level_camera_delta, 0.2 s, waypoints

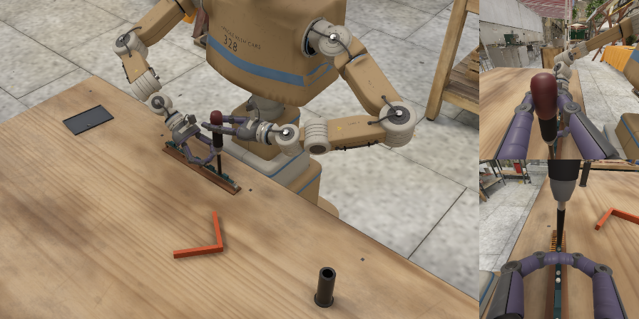R -102 1121 1231, 65 50 -57, -67 0 -75, 0, tips 0 -6 130, 0 4 130. L -76 955 1230, -82 12 55, 56 -3 83, 14, tips 0 -7 151, 0 -38 157. Base. Camera 1178, -1 67 74, 100 1 0

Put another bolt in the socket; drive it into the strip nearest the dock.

R500500500t500503499i500496498 L500502500500500500486t502448457i498564483 B500500500
